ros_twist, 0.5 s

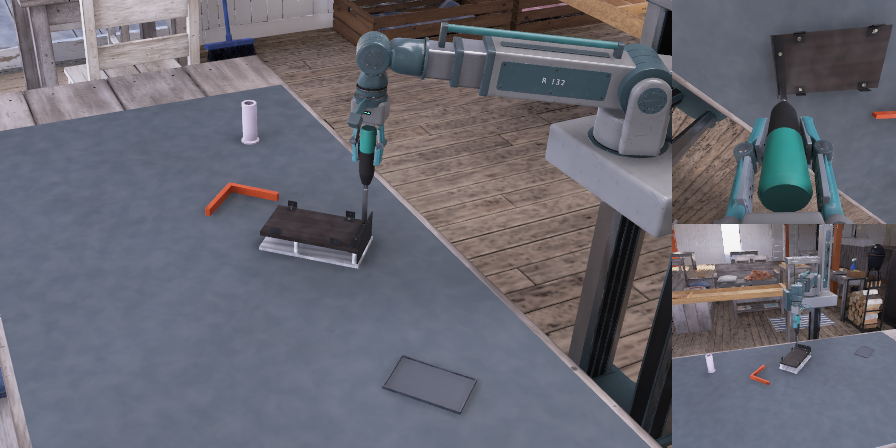R 523 -249 221, 2 0 -100, 71 -70 1, 34. Base. Camera 1311 1209 1097, -37 -76 -54, -90 43 2

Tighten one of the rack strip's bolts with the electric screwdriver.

twist: {linear: {x: -0.005, y: 0.003, z: -0.003}, angular: {x: 0.00, y: 0.00, z: 0.00}}
gripper: {position: 0.000}
cmd_vel: {linear: {x: 0.000, y: 0.000}, angular: {z: 0.000}}
